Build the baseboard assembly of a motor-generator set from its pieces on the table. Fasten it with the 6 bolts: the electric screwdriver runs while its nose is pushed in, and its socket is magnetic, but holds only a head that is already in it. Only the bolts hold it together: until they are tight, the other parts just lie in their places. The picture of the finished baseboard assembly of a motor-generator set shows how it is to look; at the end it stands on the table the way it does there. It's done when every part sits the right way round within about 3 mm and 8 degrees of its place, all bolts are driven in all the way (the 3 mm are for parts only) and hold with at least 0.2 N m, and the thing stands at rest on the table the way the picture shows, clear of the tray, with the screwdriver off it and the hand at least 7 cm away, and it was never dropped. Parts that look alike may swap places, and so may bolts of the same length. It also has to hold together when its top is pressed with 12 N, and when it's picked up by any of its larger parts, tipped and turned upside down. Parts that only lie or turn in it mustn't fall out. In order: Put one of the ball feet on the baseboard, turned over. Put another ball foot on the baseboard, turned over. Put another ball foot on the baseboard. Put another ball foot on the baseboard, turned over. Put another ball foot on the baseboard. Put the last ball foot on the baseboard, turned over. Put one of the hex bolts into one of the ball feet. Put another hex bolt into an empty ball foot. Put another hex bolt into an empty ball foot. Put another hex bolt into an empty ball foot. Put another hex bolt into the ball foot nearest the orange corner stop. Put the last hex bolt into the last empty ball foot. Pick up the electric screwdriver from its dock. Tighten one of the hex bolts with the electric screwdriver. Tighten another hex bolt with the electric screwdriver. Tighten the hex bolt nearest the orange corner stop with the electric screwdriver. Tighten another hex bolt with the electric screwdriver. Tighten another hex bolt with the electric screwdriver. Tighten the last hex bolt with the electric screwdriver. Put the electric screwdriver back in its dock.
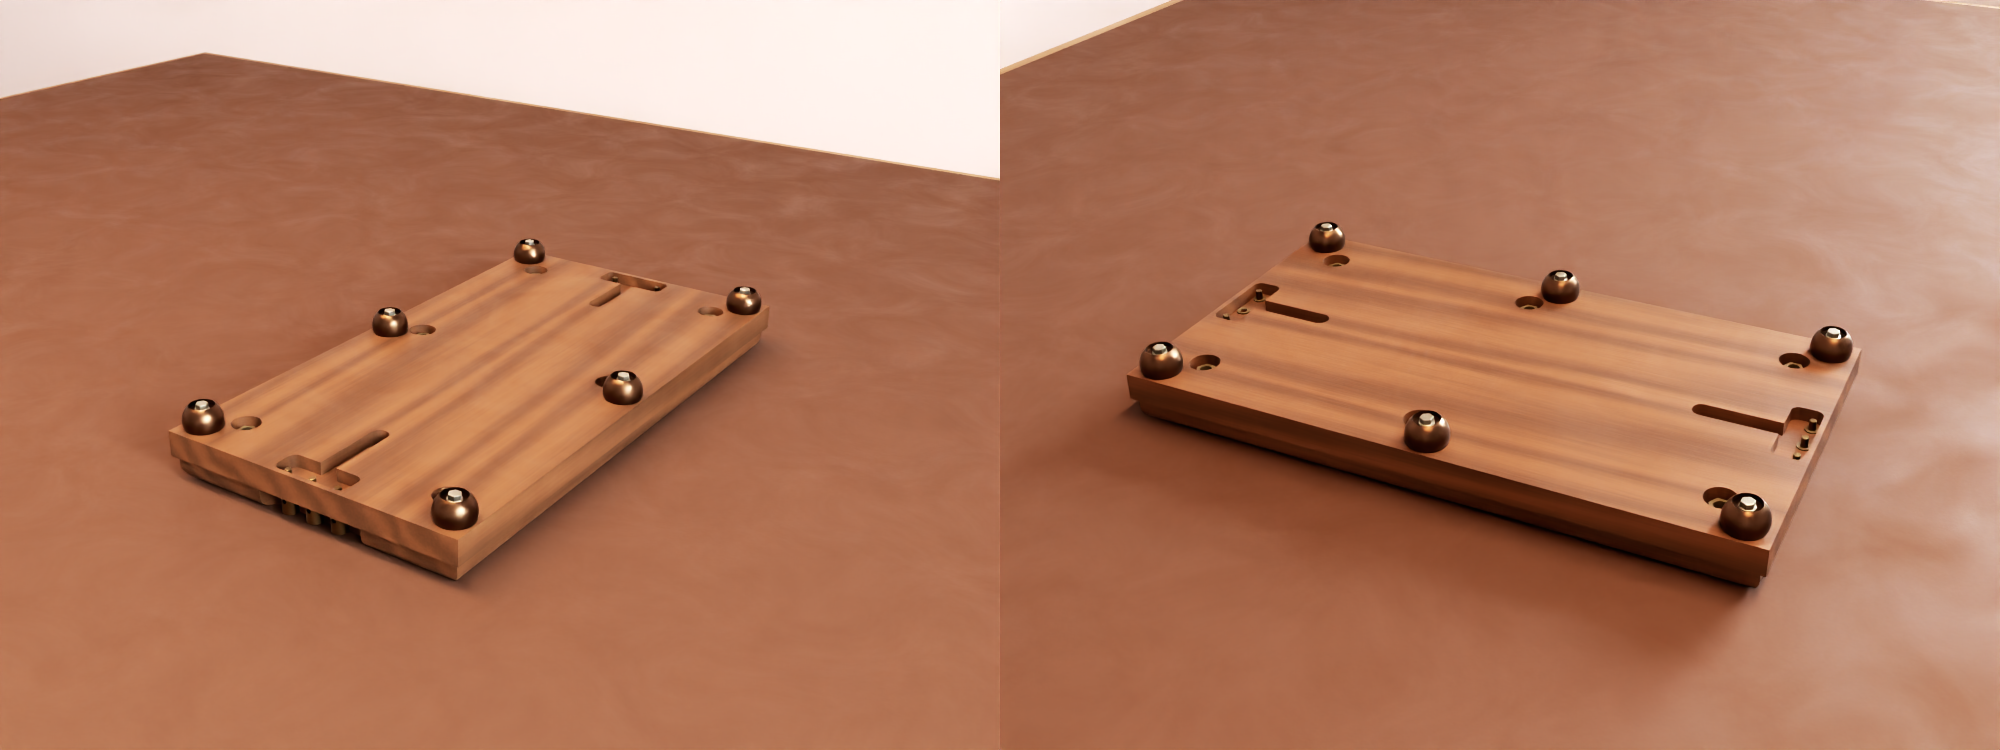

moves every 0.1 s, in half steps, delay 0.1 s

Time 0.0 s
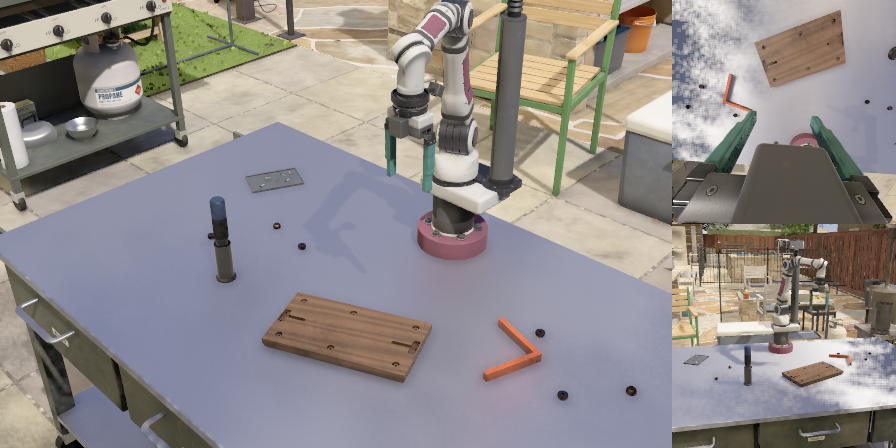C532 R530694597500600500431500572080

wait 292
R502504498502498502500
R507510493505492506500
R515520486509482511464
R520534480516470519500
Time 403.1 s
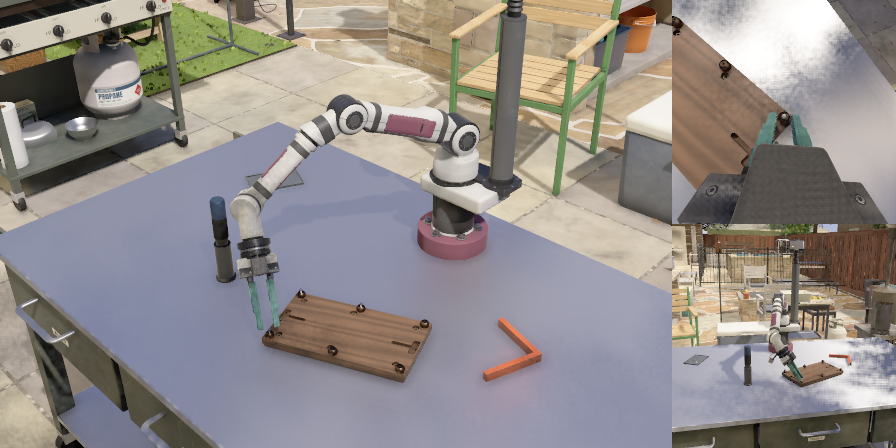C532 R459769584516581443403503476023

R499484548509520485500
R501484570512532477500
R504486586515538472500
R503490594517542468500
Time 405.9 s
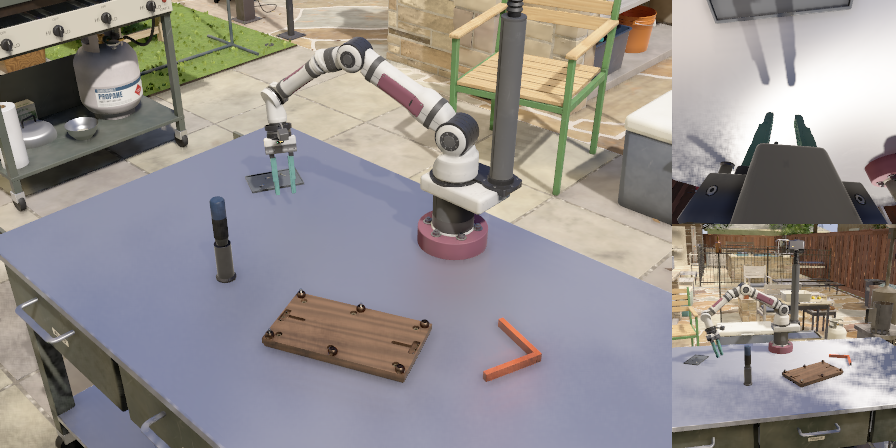C532 R459769728506595470600495504030

R485512612520558496500
R487512610518554498500
R488514606516550500500
R488516604516548502500
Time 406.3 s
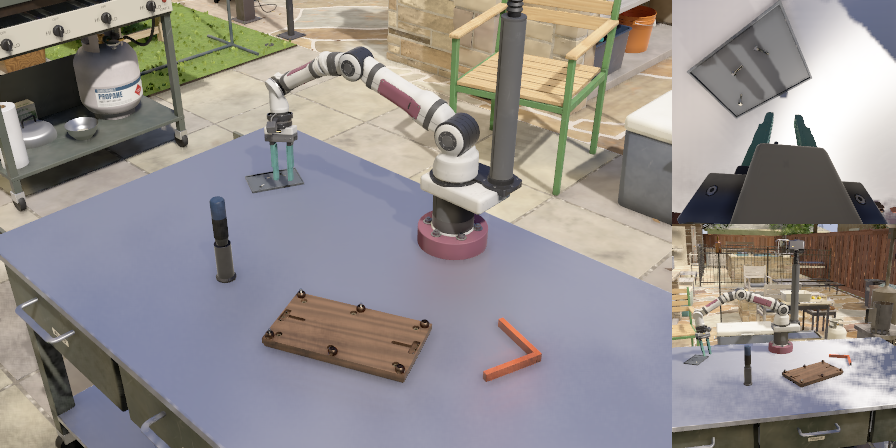C532 R456772751499598480593493463030

R491516589516540502500
R494516565512530503500
R496514541508520503500
R498512520506510501500
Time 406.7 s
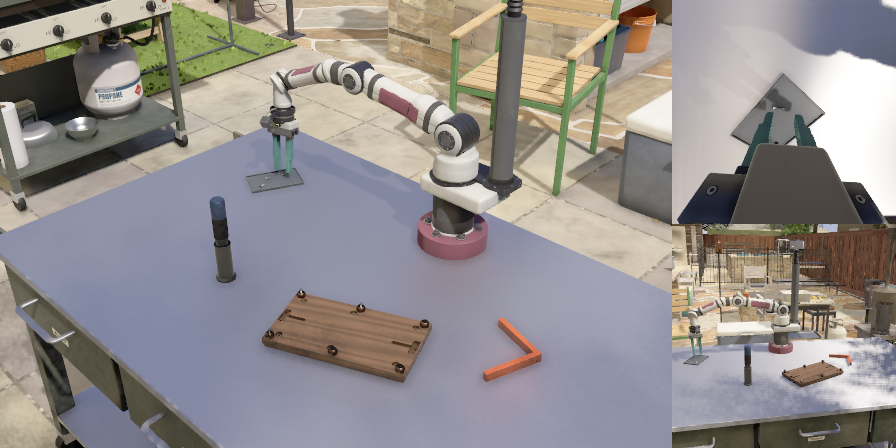C532 R455775768494599490579498439030

R499508506
R498504502
hold
R500500500
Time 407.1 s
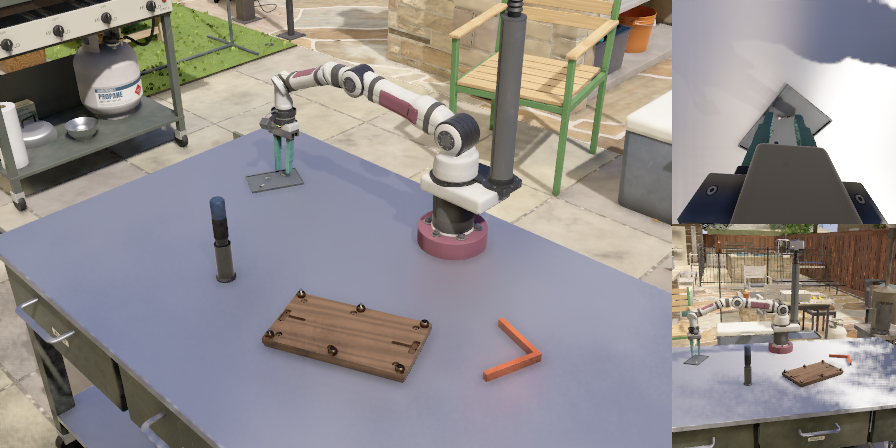C532 R455776769494599492578500437030

hold
hold
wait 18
R500500500500500500495
R498502496
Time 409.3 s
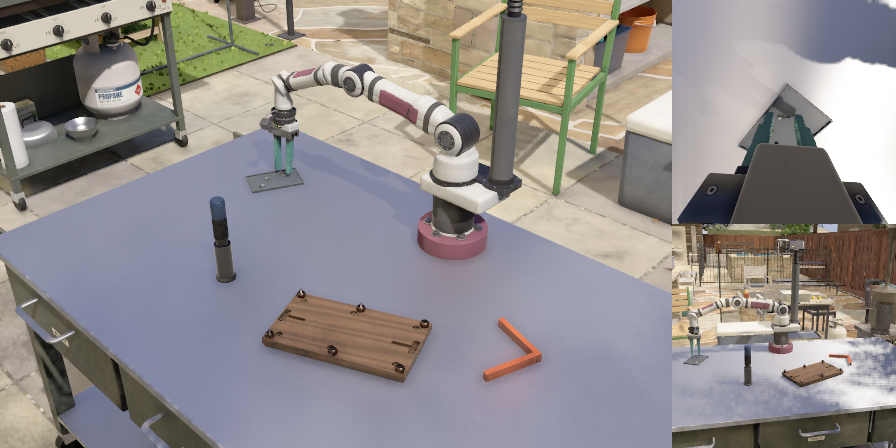C532 R455776769494599492578500437030

R495506492
R495506490500498500500
R495506492
R495508494500498502500
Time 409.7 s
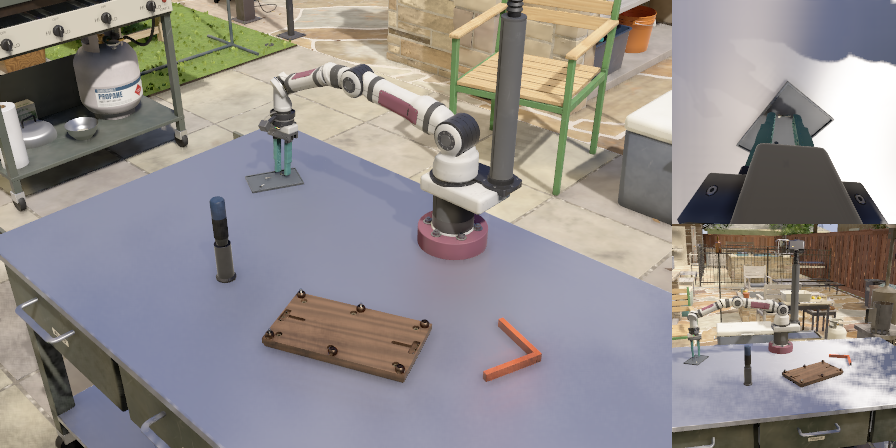C532 R454777768494599492578500438025

R498508496
R500506496
R500506500
R500506500
